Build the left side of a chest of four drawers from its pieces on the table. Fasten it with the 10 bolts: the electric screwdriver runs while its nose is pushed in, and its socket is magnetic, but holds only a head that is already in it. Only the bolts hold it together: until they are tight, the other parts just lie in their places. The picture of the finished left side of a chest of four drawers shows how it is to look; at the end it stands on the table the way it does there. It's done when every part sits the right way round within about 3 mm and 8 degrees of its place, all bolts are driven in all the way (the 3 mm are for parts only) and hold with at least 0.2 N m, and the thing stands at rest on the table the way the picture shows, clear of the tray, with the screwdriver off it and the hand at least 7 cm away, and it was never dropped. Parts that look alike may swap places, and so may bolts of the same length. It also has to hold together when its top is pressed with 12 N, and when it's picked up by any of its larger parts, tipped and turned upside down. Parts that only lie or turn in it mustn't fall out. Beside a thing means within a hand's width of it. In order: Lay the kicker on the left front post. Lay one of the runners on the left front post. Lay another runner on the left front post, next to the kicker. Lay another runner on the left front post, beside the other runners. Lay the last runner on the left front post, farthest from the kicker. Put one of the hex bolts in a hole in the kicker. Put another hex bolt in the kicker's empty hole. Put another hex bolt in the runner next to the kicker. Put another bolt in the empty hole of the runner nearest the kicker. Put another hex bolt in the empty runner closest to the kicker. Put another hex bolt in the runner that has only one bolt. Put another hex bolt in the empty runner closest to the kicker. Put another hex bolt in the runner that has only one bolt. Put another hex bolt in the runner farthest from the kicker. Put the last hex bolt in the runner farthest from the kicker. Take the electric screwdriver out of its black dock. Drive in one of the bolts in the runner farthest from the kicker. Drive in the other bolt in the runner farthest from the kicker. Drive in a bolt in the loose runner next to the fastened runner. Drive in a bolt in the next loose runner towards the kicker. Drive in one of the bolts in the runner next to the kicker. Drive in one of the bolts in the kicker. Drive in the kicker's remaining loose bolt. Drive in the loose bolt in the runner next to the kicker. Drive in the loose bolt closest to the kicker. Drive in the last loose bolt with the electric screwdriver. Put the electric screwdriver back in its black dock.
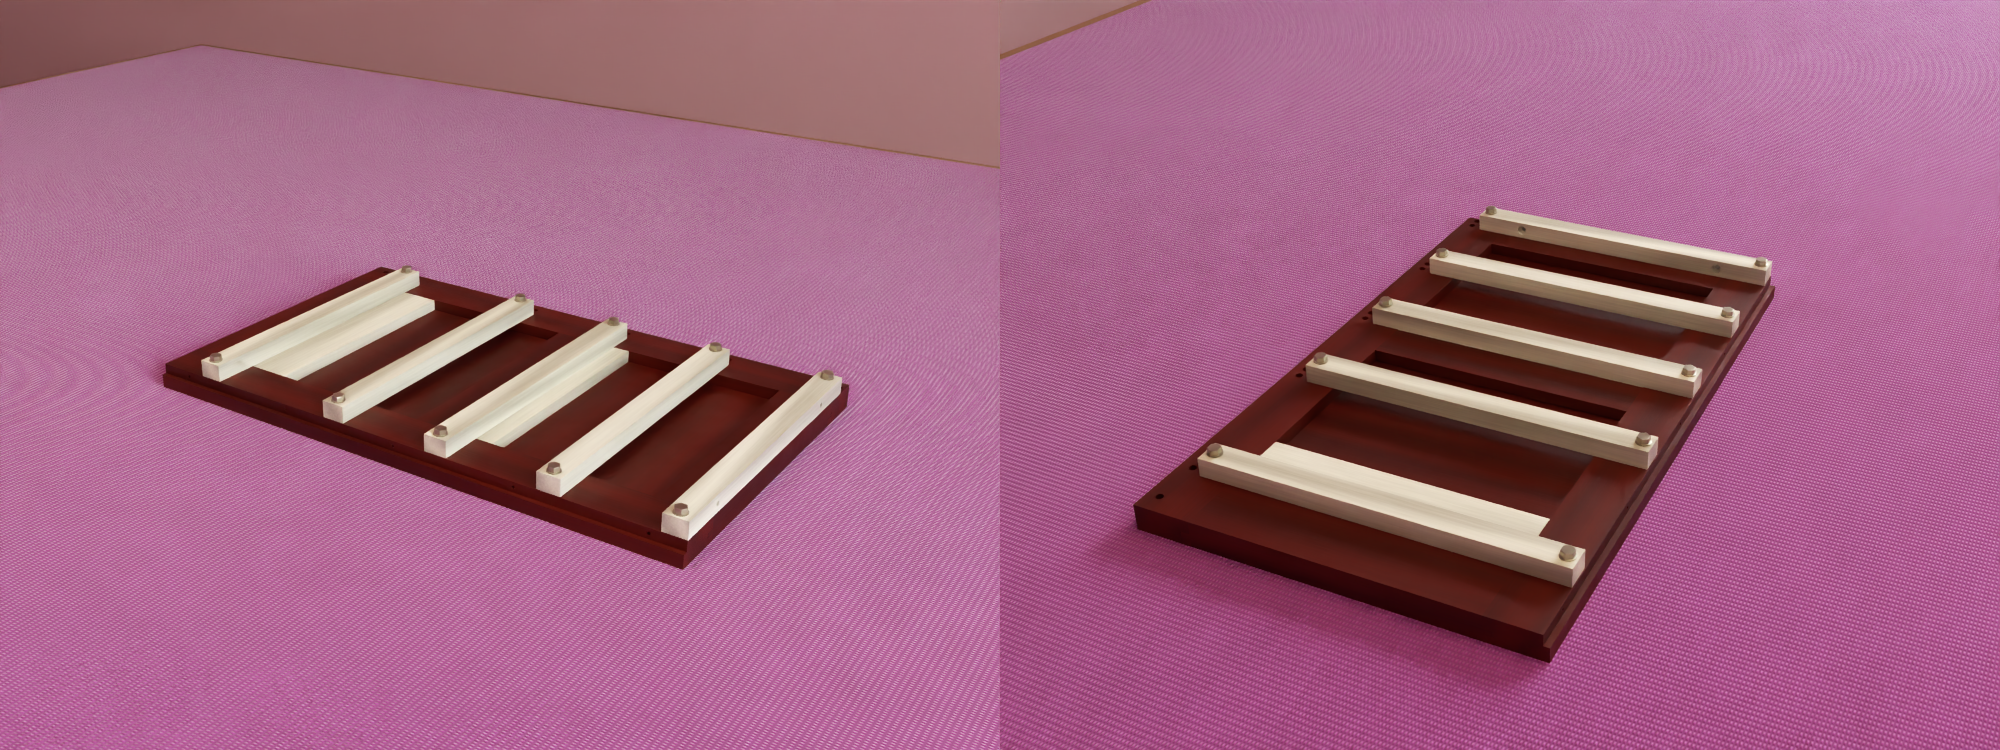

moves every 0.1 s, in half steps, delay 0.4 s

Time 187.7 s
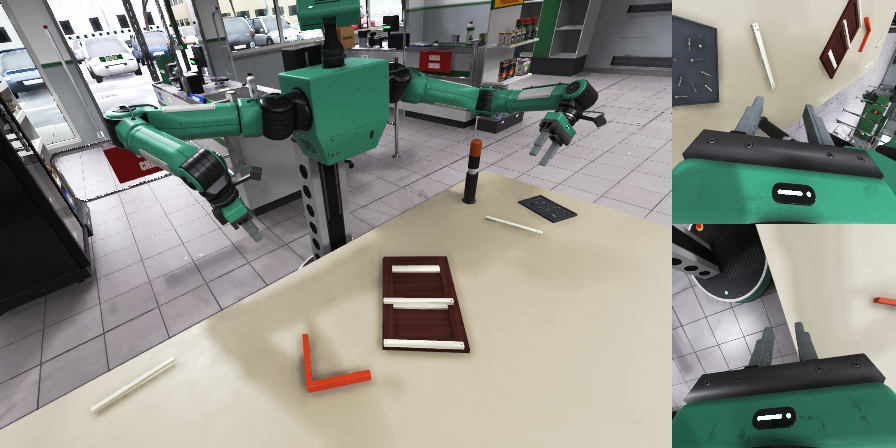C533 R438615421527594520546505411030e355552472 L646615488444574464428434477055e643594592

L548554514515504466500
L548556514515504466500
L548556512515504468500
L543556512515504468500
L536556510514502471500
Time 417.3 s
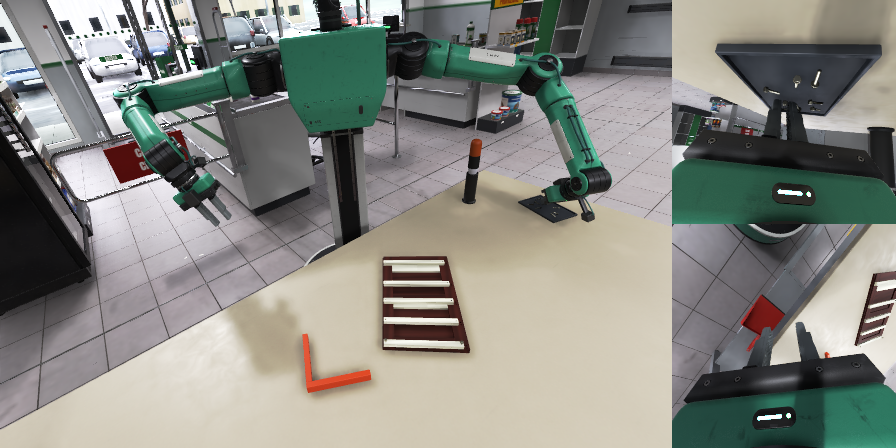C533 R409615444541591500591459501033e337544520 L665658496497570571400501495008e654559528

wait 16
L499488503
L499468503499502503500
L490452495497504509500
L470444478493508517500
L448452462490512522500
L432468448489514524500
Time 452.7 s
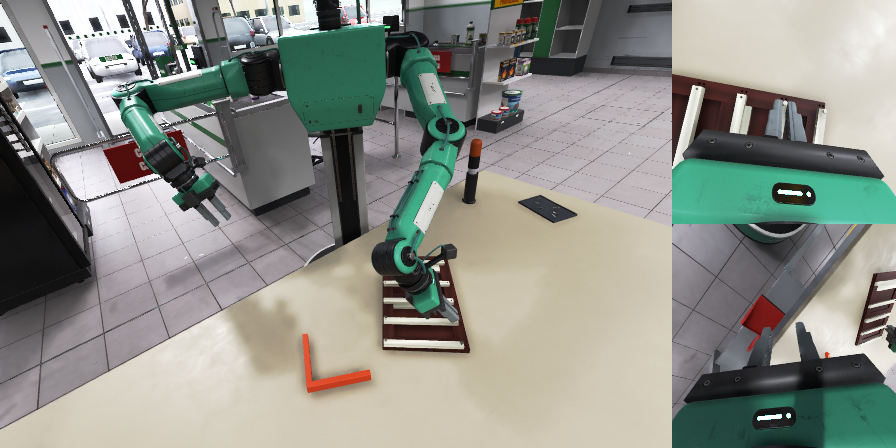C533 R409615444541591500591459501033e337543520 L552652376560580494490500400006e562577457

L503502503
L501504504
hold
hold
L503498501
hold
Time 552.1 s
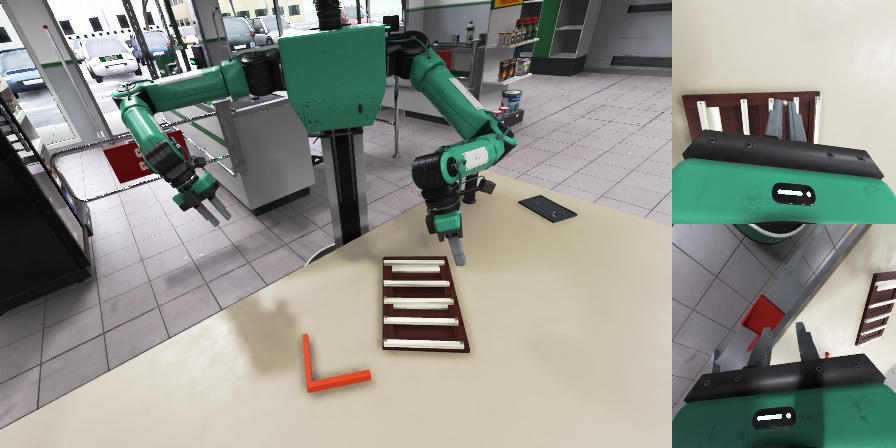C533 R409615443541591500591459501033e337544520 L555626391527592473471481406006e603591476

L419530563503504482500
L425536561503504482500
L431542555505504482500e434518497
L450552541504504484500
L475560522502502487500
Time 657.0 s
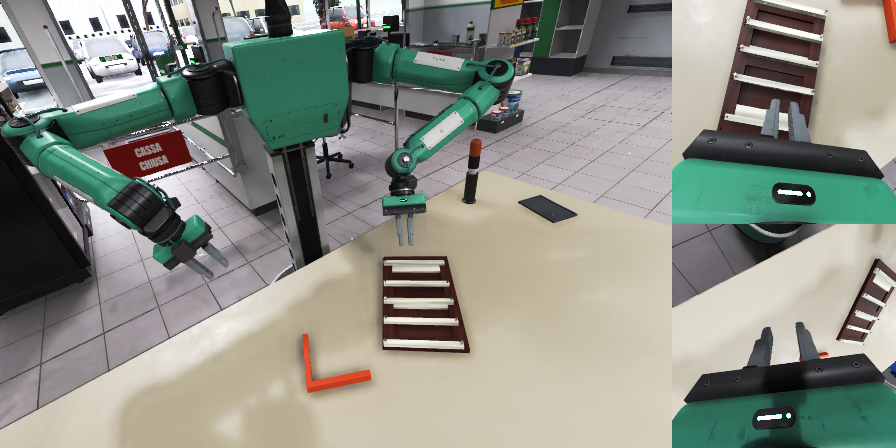C533 R422615391538591516584459536033e327543433 L538635422497580441400503508013e609554504

L610502518502496499500
L606500526503496501500
L604502533503496501500e516474558
L604502537503496501500
L603504543503496501500
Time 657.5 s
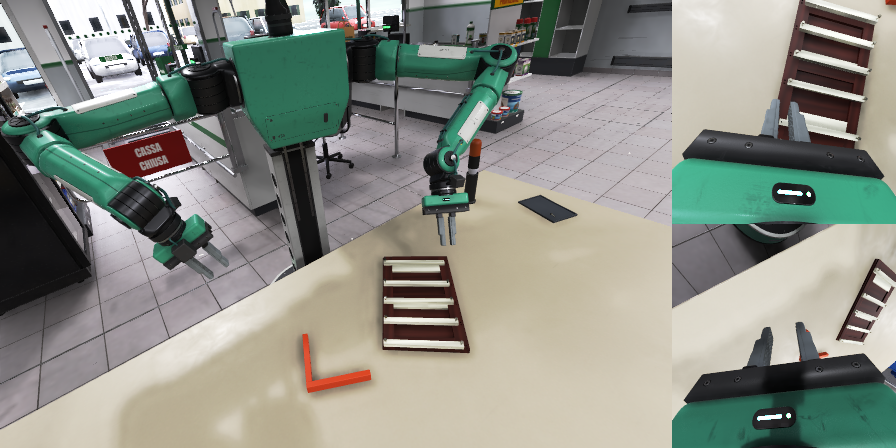C533 R423615391538591516584459536033e327542433 L566636422499582442400502505013e616546520

L600504547502496499500e507492563
L598506553502496499500
L595504557503496501500e501502565
L593502557502496499500
L590504560502496499500e497504557
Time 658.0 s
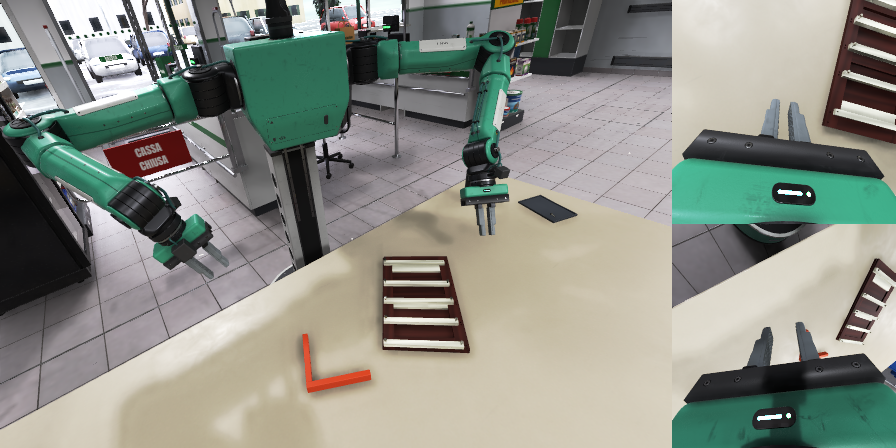C533 R423615390538591516584459536033e327544433 L592637431500583444400501502013e619541534

L590504560502496499500
L588504563504496501500
L589506565504496501500
L589506565502496499500
L592506566502496499500
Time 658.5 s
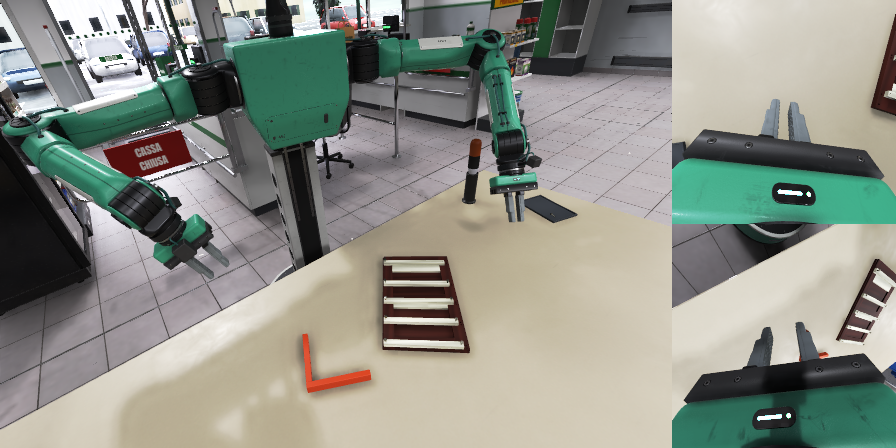C533 R423615391538591516584459536033e327543433 L620639448502584446400500498013e619541555

L588506563502496499500
L588508561502496499500
L586512561502496499500
L578518557502496499500
L557534541502496499500
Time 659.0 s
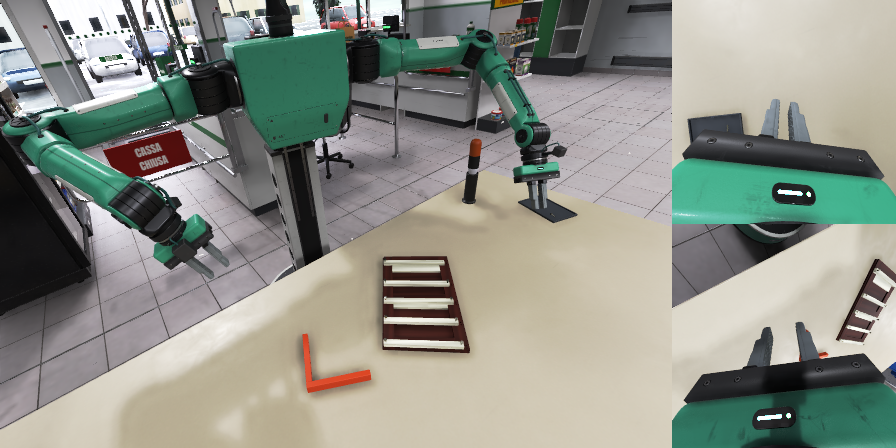C533 R423615391538591516584459536033e327543433 L645641465503586448400500494013e617542566

L530548522e506516467
L511548509502498499500
L503538503
L497522503
L497506503
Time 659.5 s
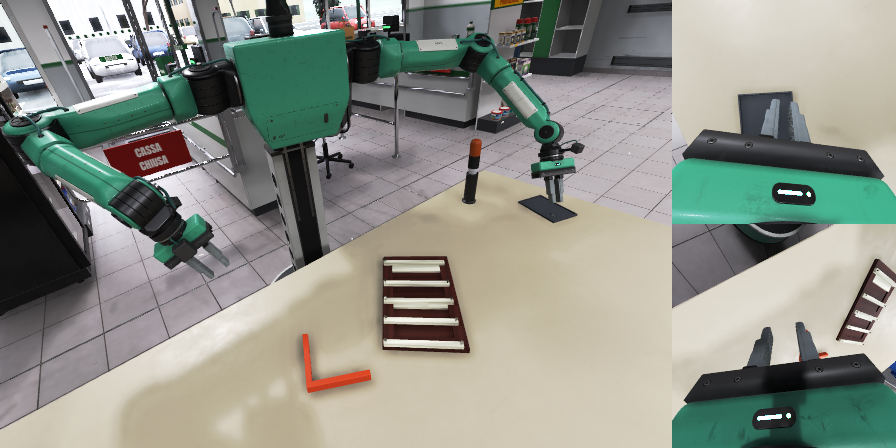C533 R423615391538591516584459536033e327543433 L662648476504586450400500491013e617544567

hold
hold
hold
hold
hold
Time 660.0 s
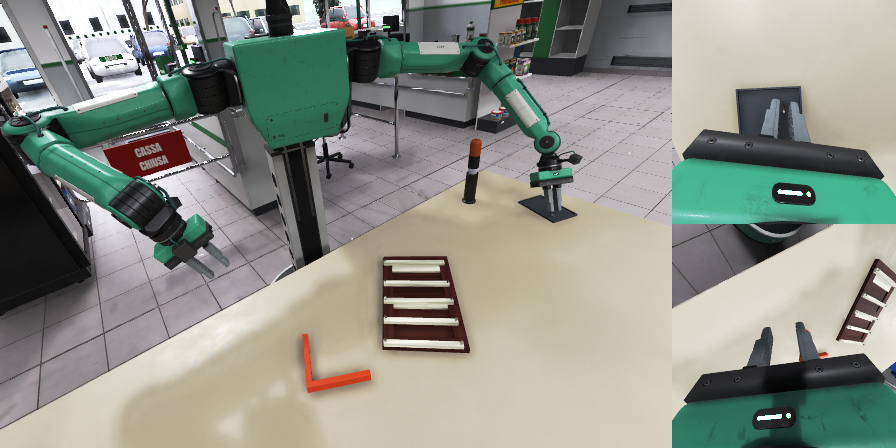C533 R423615391538591516584459536033e327543433 L663655477505587450400500490013e617547562

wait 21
L498498501500498500500
L498500501500488500500
L497502499500480500500
L497502499500478500500
L496502501500482500500
hold
hold
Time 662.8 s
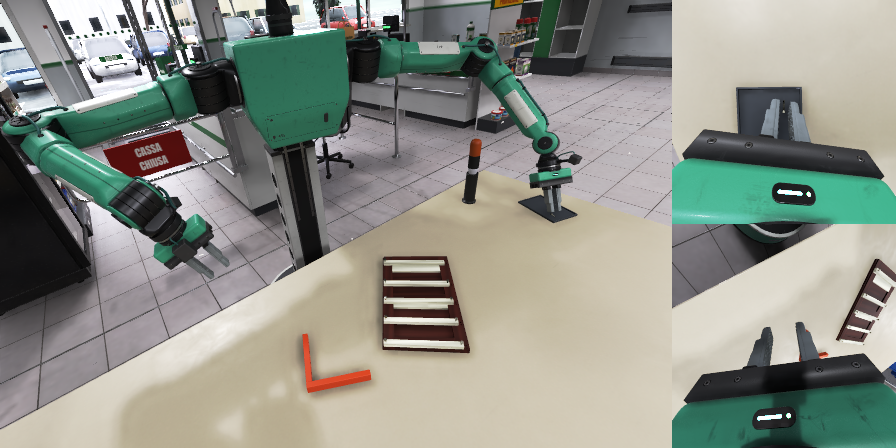C533 R423615391538591516584459536033e327543433 L663655477508587451401500484013e618547562

hold
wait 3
L498498501500498500500
L498500501
L498502501
L499504503
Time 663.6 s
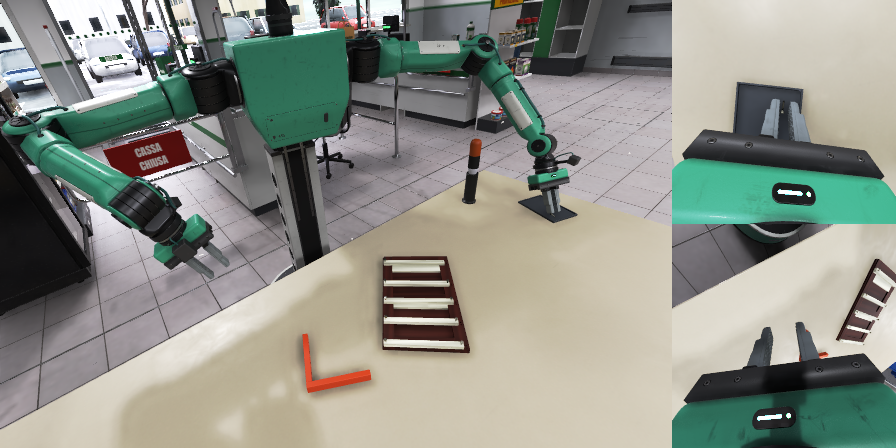C533 R423615391538591516584459536033e327543433 L662656477512587452403500475013e618545561

L499506503
L498504501
L500504500
hold
L499502503
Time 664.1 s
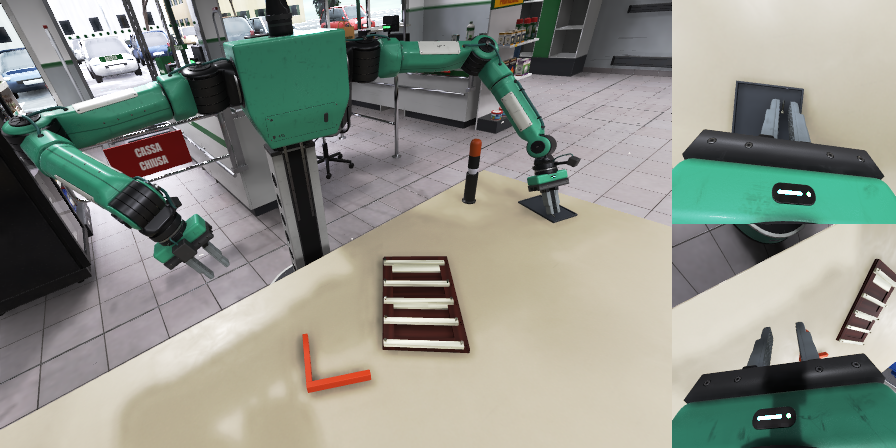C533 R423615391538591516584459536033e327543433 L662657477513587452404500474013e618546561

hold
hold
L498498501
hold
hold
hold
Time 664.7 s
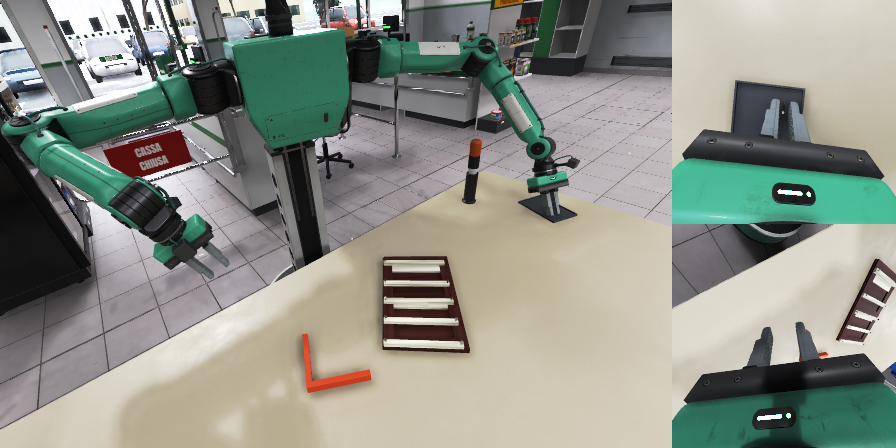C533 R423615391538591516584459536033e327543433 L662658477513587452404500474013e618547560

hold
hold
hold
L499498503500500500496
hold
L498498501500500500497
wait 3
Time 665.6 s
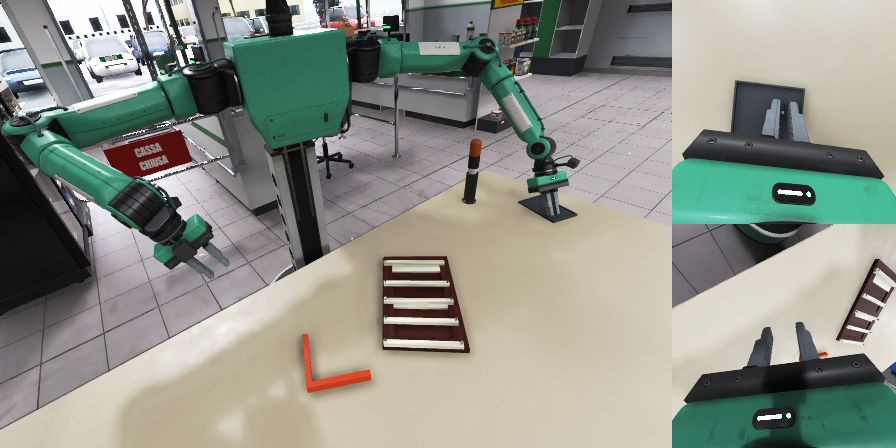C533 R423615391538591516584459536033e327543433 L662658477513587452404500474008e618547560

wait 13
L499498503
L499496503
L498476501501500502500
L496454499504500505500
L476442491512496513500
L451444477520494519500
L429456466525492521500
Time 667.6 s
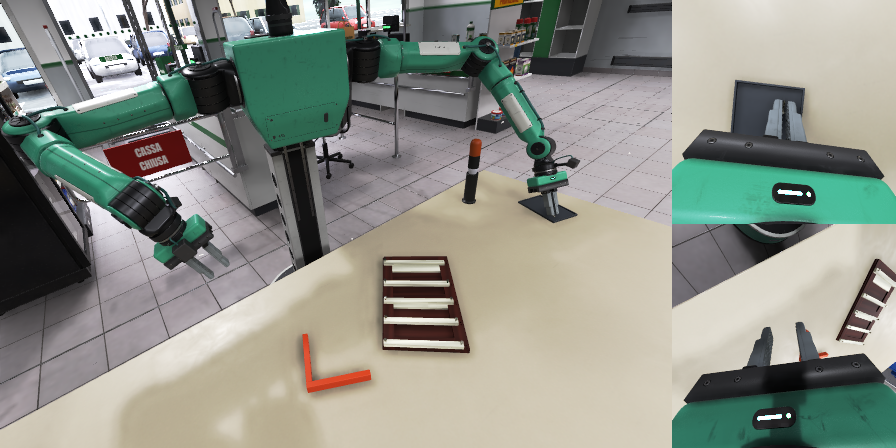C533 R423615391538591516584459536033e327543433 L662658477513587452404500474006e618547560

L411470456529492525500
L404480454529492525500
L402484453529492525500
L402486453528492523500
L401486451530492522500
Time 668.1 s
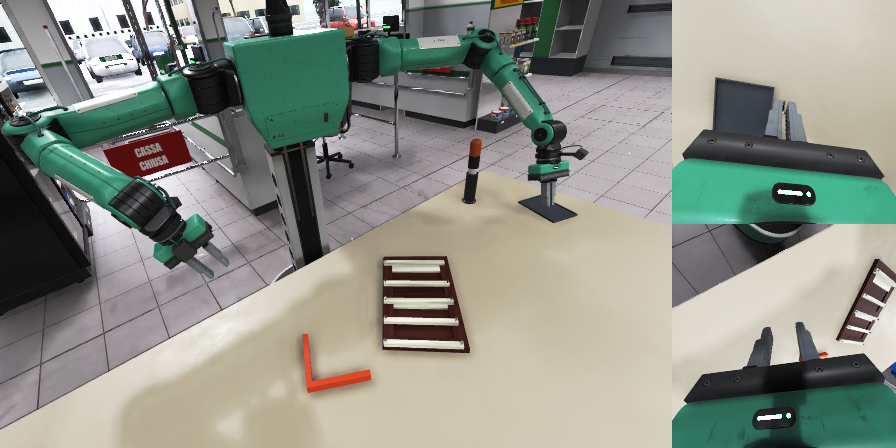C533 R423615391538591516584459536033e327543433 L648645470499595470406489467006e618540558

L401486451532492522500
L402488453532492522500e493498402
L400492453531492520500
L400494453531492520500
L402496455533492517500e476512394
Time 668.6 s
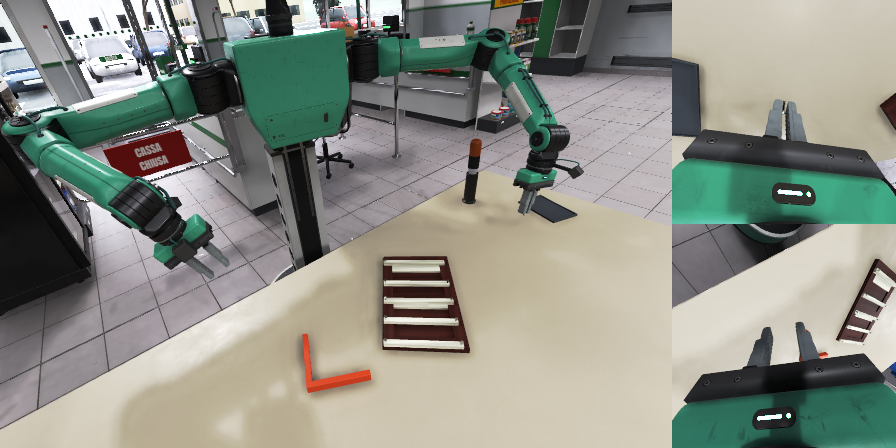C533 R423615391538591516584459536033e327543433 L622641457481598496413481455006e619540539

Re501508497 L404492452533492517500
L404490452533492517500
L402492453532494515500
L402500455534494515500
L404502452534494515500e435540397
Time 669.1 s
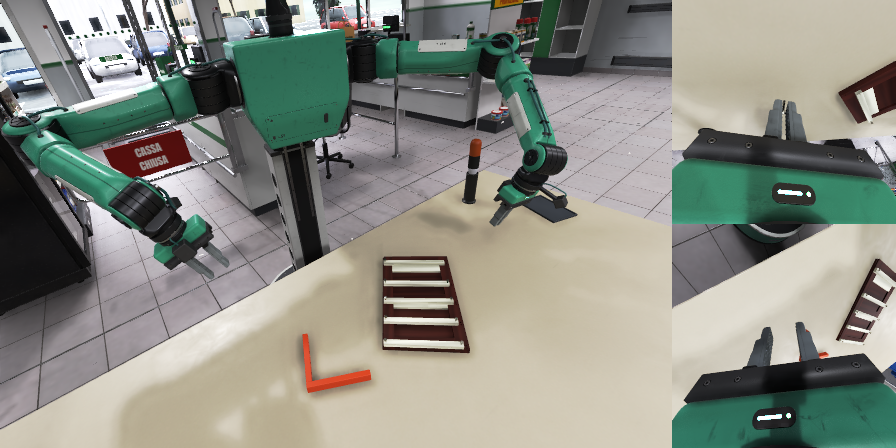C533 R423616391538591516584459536033e327543433 L598640446466592520419482444006e615541517

L407506456533494513500
L412512460533496511500
L437530473528496510500
L467546487523498507500
L489548499514498504500
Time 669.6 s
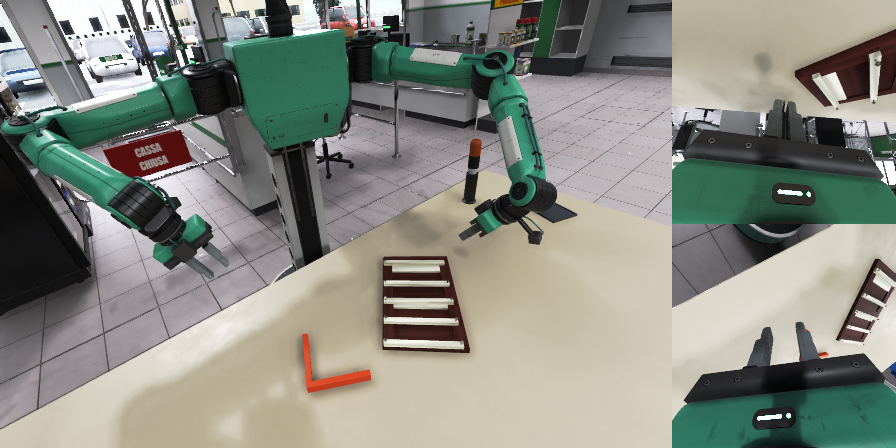C533 R423615390538591516584459536033e327542433 L569640431451574547425492434006e598550486

L497536503
L501518504
L501506504
hold
hold
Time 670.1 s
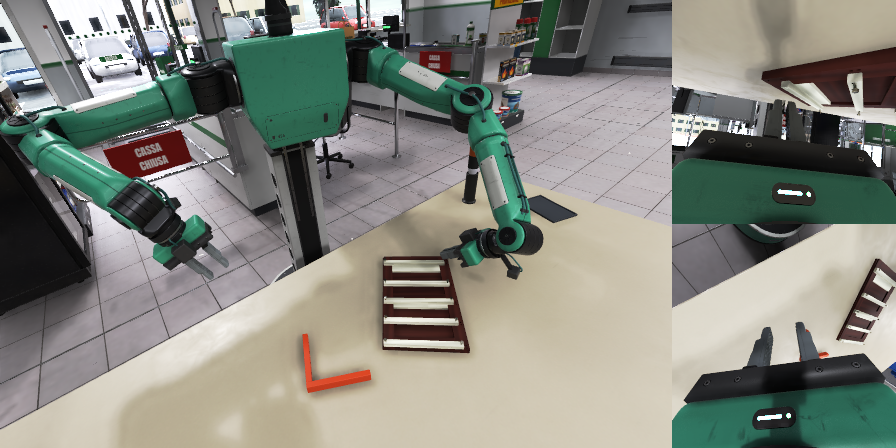C533 R423615390538591516584459536033e327542433 L560649427446561558427500431006e584564474

hold
L501498502
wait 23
L501502502
L501506502e486506490
L501506504
L501502504
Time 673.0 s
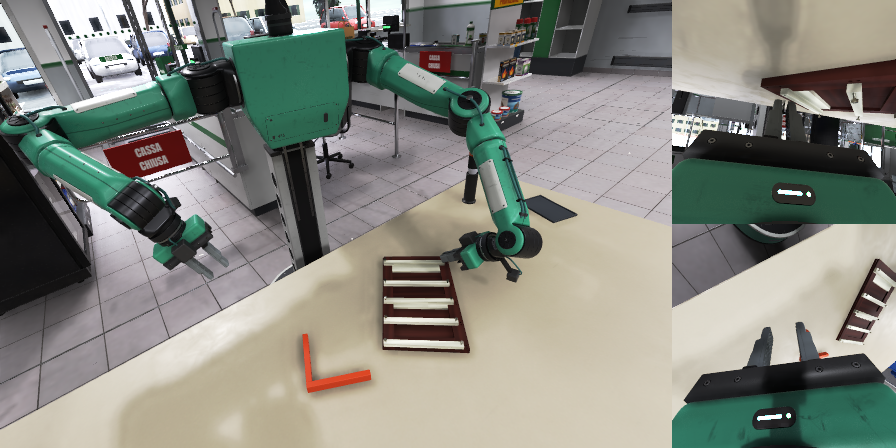C533 R423615391538591516584459536033e327542433 L560651427446561558427500431006e583566474

L501502504
L501502502
L501502502
hold
hold
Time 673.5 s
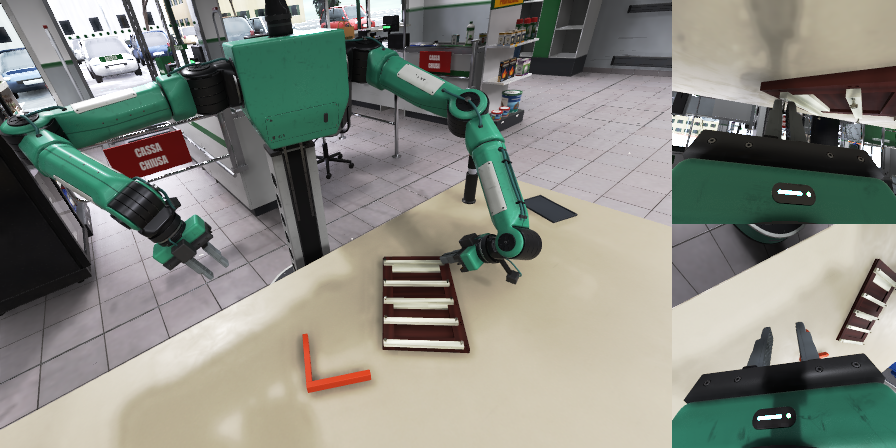C533 R423615391538591516584459536033e327542433 L560652427446561558427500431006e582567473

L501500504
L501502504
hold
L499500503
hold
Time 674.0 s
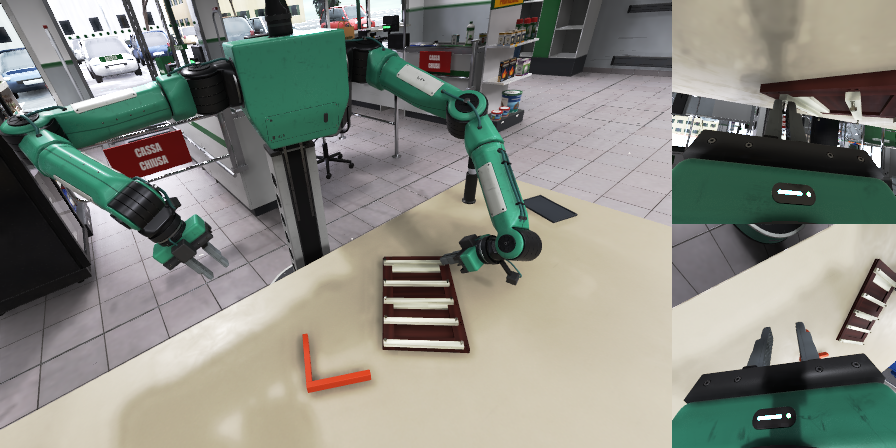C533 R423615391538591516584459536033e327542433 L560653427446561558427500431006e581567473

hold
hold
hold
hold
hold
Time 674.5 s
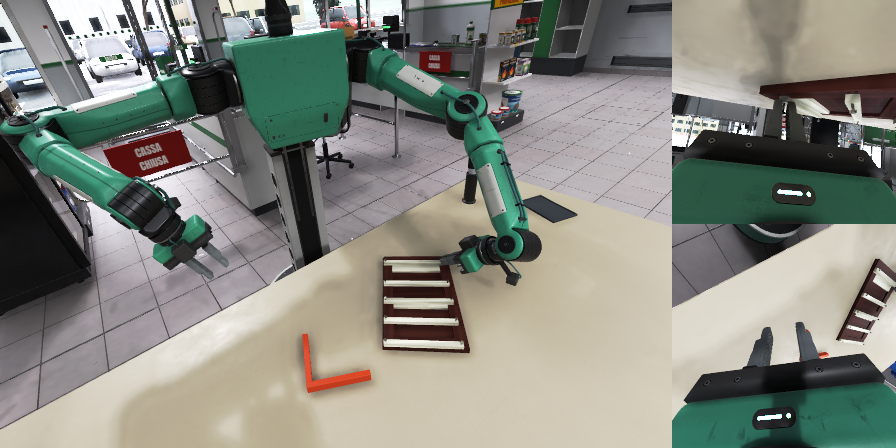C533 R422615391538591516584459536033e327542433 L560653427446561558427500431006e581568473

hold
hold
hold
hold
hold
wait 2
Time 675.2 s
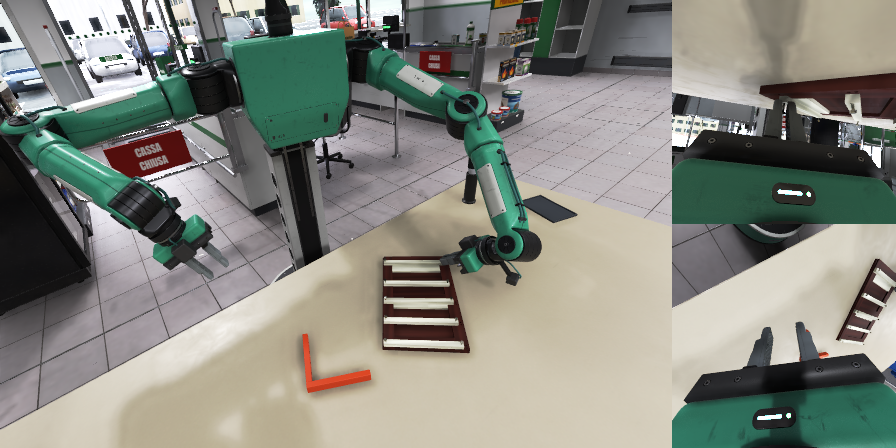C533 R423615391538591516584459536033e327542433 L560653427446561558427500431006e581568473

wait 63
L501498504500500500507
hold
hold
hold
R510500505502506499500 L499488503500500500540
R531504513506516498500 L499468503499500498540
R552508520508526498500 L505448509496498493540
R563512522509532495500 L513430521494494487531e563422535
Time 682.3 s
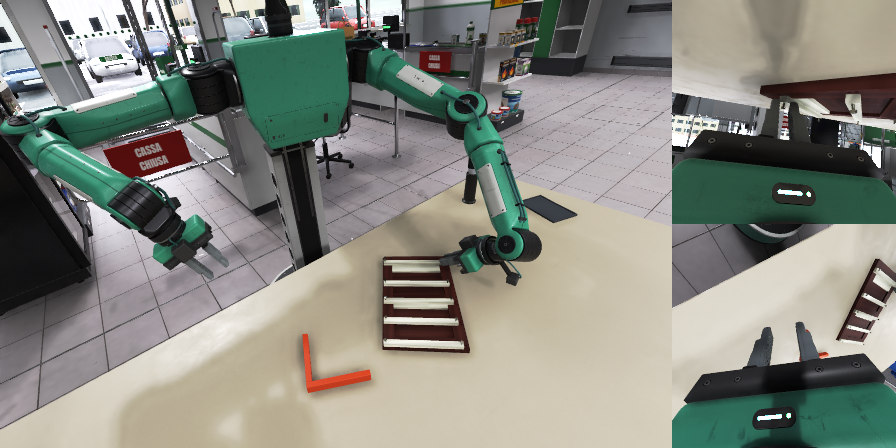C533 R423615391538591516584459536033e327542433 L560653427446561558427500431013e581568473

R566514524511536495467 L520424538492492481500
R566514526513536494500 L528426556492492480500
R568514525513536494500 L535428567492490480500
R568514523513536494500 L539432572492490480500e560422586
R565512522515536493500e535518470 L539436572492490480500e554438592
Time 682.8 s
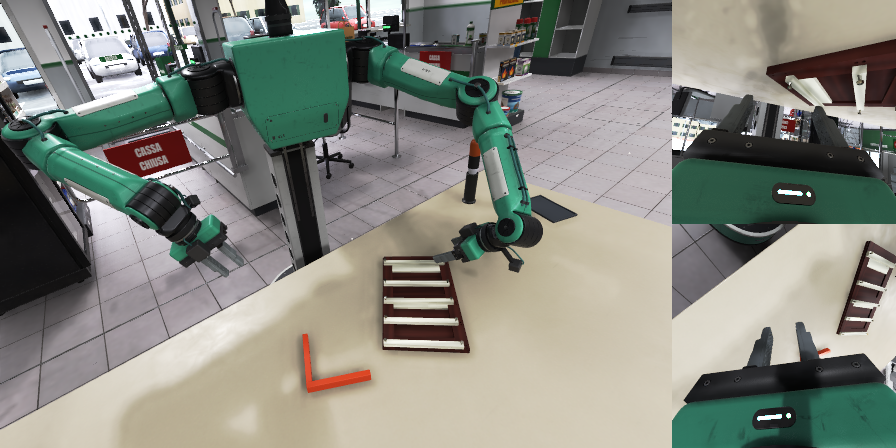C533 R432617393542589514588455519033e330544429 L561644429448566555428502430084e590557477

R565514522517534493500 L539438574490490480500e549456604
R566516524517534493500 L538440576492488481500
R567510521514534491500 L539434572490488482500
R566514524517534493500 L538438574490490482500
R566516524519534492500 L536440577490490482500
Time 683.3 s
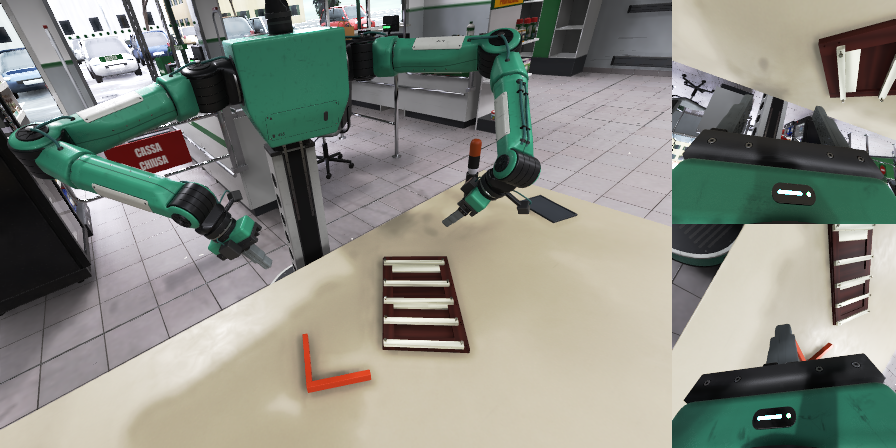C533 R452623399552585509584451479000e339551421 L571624447460580543437510423084e611534507

R565514522518534490500 L536442577490488482500e513478611
R563514522518532490500 L538442576490488482500
R563516522520532490500 L539442578490488480500e500514621
R563520522520532492500 L539446580490488482500
R565514522520532492500 L541446577488488483500
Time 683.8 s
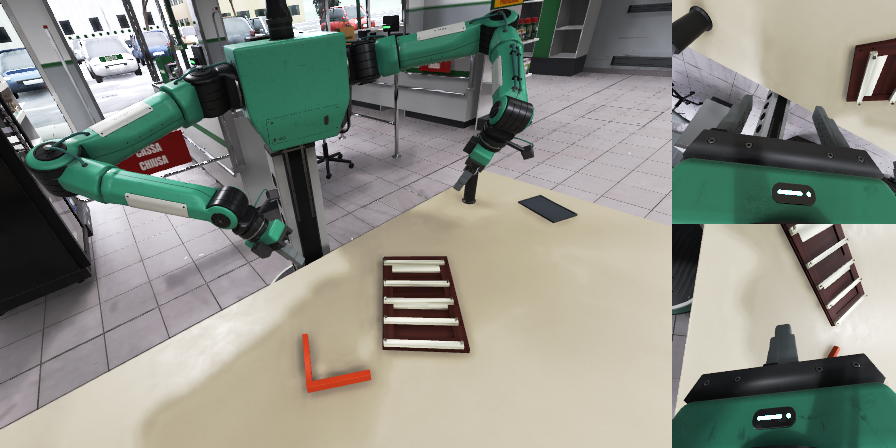C533 R468626404559580505571451450000e347556415 L580609465469590532446511416084e618526532

R567514521520532490500 L541448577488488483500
R567518521522530489500 L542454581488488483500
R565516522522530489500 L543462585489486485500
R563516522521530487500 L544478587489486485500
R565518522523530487500 L544500587489488485500
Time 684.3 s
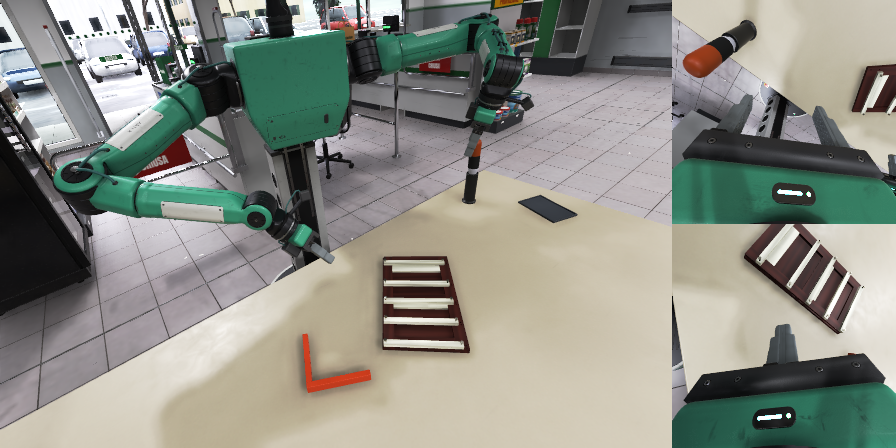C533 R488631410567574500546459421000e362571411 L593593487483597517460509409084e615533573

R565520520524528489500e550568526 L536522575490490486500
R563522520524528489500 L522544550490492488500
R561522521523528487500 L509556522493494492500
R558526520525526486500 L502562508e489508512
R549532516523524487500e540562542 L500560500
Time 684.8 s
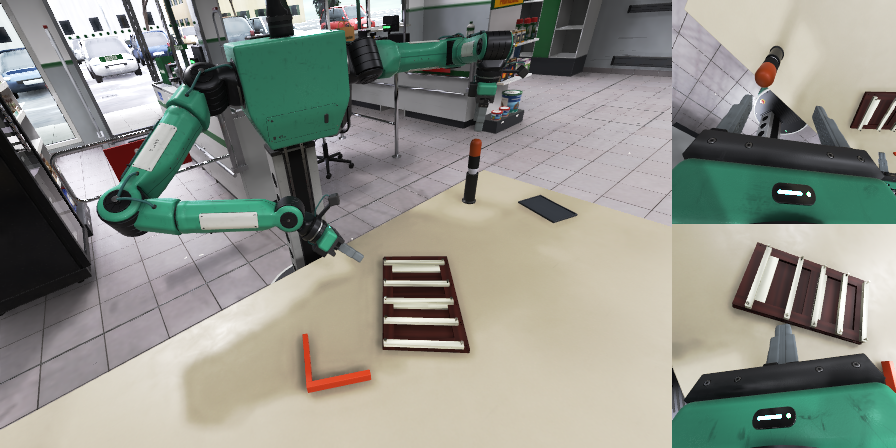C533 R507637416574567496518474405000e375590416 L605588509496600503472502404084e601550601

R531544511520520490500 L497562499
R515546508512514492500 L498560501e503496497
R503542503 L497560503
R499528503 L498552501500500500500e510482491
R498512501500500500500 L498542501
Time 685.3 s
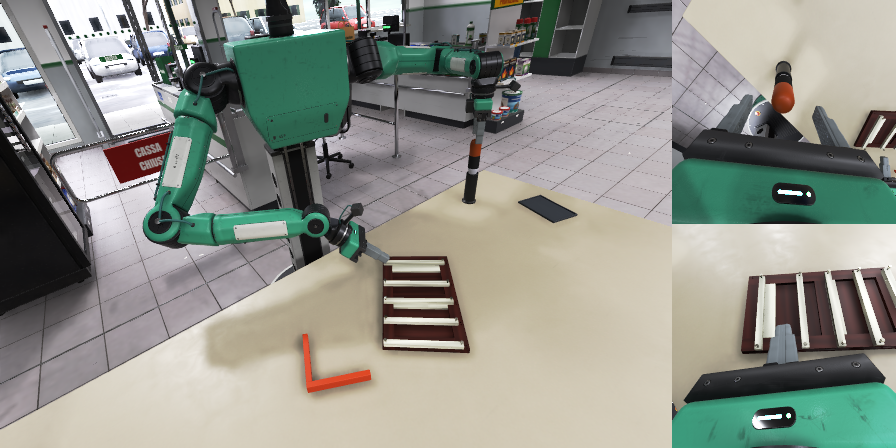C533 R521644420580560492494494400000e385605424 L607603514500600500476500403084e597552606

L497528499
L496512501
hold
hold
R496498501
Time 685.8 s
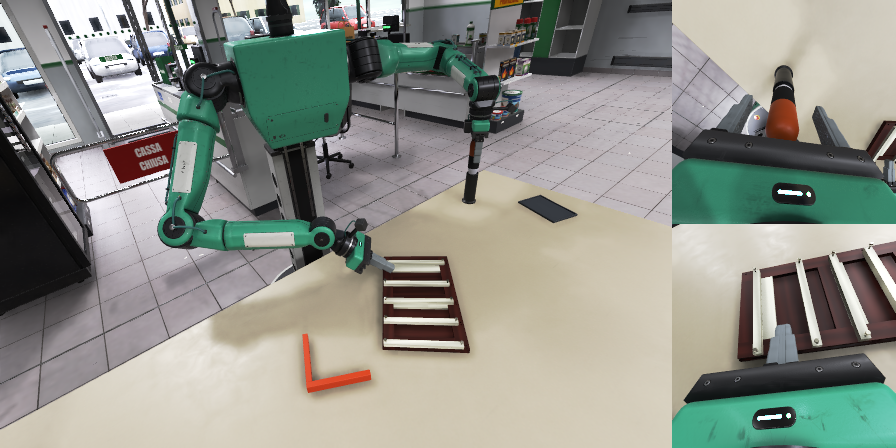C533 R524653421581558490488500401000e387611430 L607619514500600500475500403084e599548605

hold
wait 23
R498500501 L498498501500500500476
R497502499 L497500503
R497504499 L497500503500500500474
R498504501
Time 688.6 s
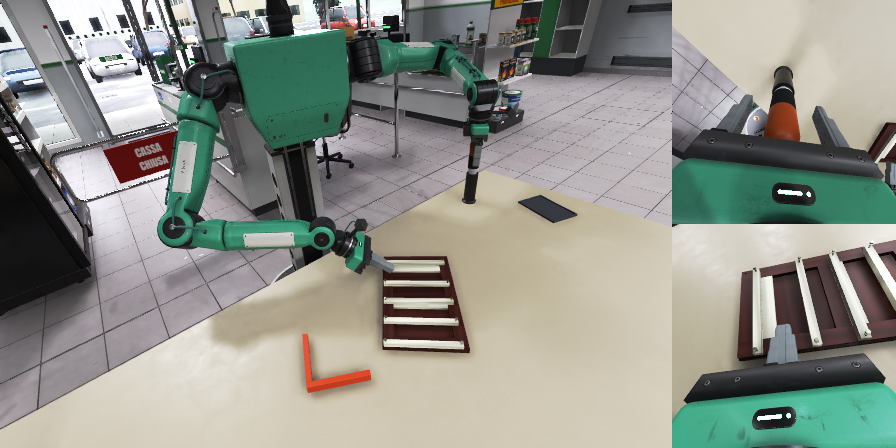C533 R524653421581558490488500401000e387611430 L607620514500600500475500403084e599548605

R499504503 L496498501500500500460
R498504501 L496498501500500500460
R498504501 L496498501500500500490
L496498501500500500490
R498502501 L496498501500500500490
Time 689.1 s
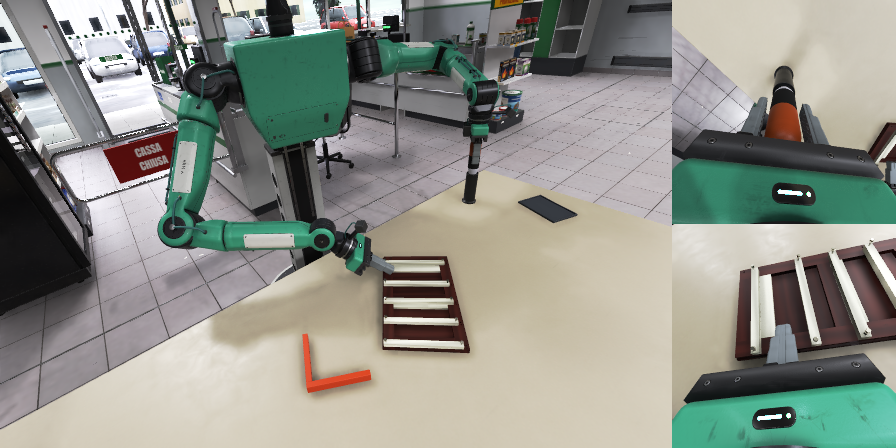C533 R524654421581558490488500401000e387611431 L607620514500600500475500403037e599548605

R498502501
hold
hold
L498498501500500500500
hold
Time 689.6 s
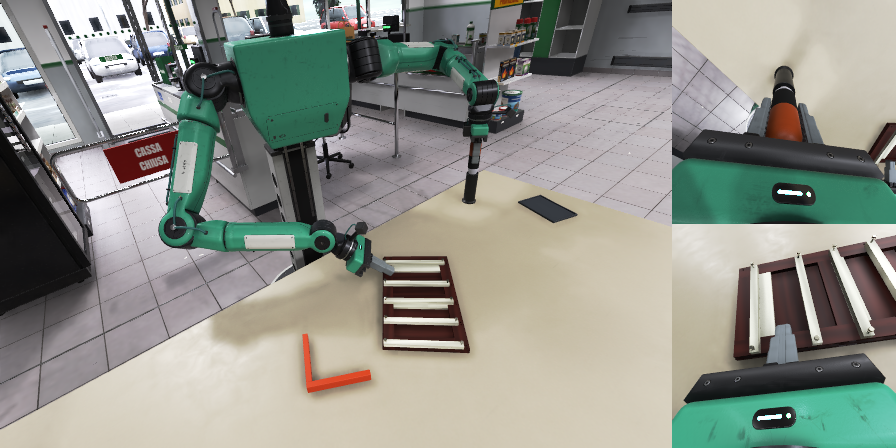C533 R524655421581558490488500401000e387611431 L607620514500600500475500403036e599548605

hold
hold
R498504501
R498508501
R496514501
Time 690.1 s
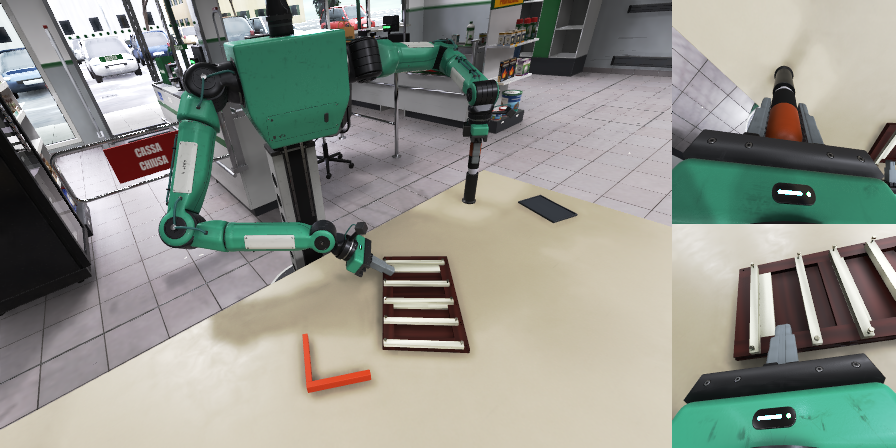C533 R524655421581557490488500401000e387611431 L607620514500600500475500403036e599548605

R496520501
R496526499
R494526500
hold
hold
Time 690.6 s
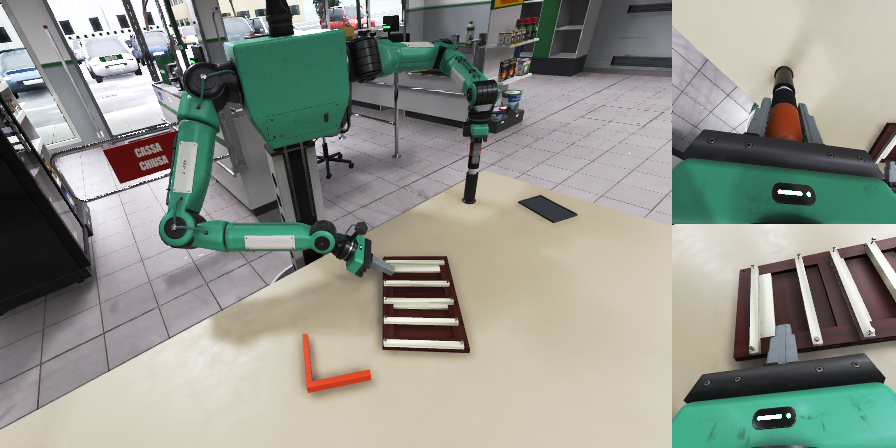C533 R524655421582557490488500401000e387612431 L607620514500600500475500403036e599548605

hold
R494528502e505520524
R494532502
R492536502
R492538500
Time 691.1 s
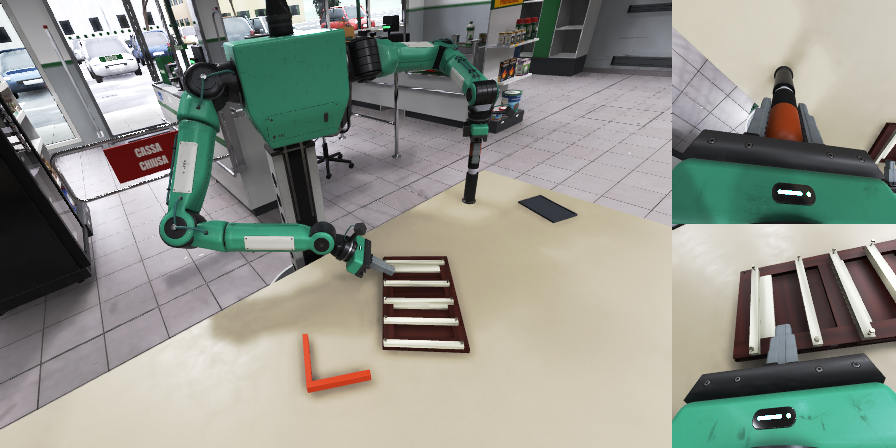C533 R524655421583555490488500401000e387612432 L607620514501600499475500403036e599548605

R492540500 L498496501
R492542500 L498482501
R492544500 L498460501
L497436499
L497422499
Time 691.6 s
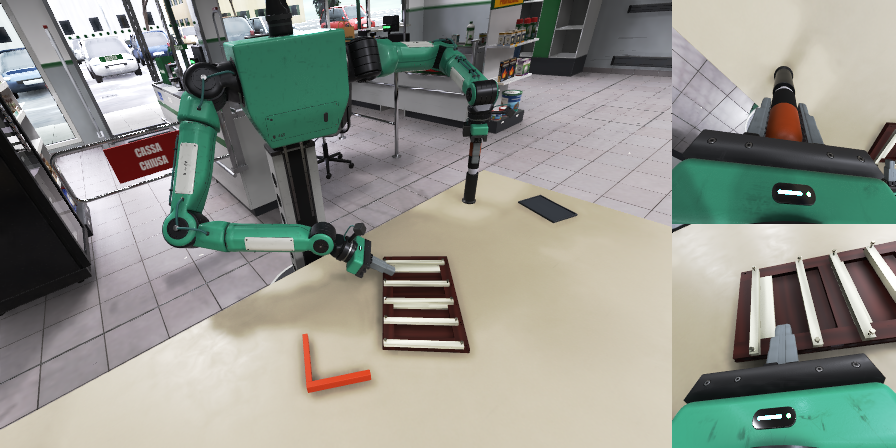C533 R524655421584554490489500401000e387614434 L607620514501600499475499403036e599548605

L499414498e495510504
L501412496
L501416496
L498420494
L486432483500498500500e517498480
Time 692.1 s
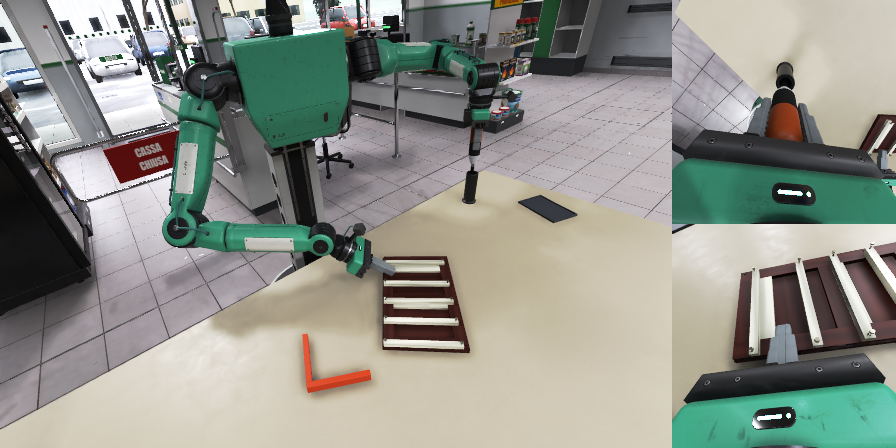C533 R524655421584553490489499401000e387614435 L607606515500600500476500403036e598549606

L471446467500496500500
L452470448500494500500
L435492430500492500500
L426504424500492500500
L424506423500492500500
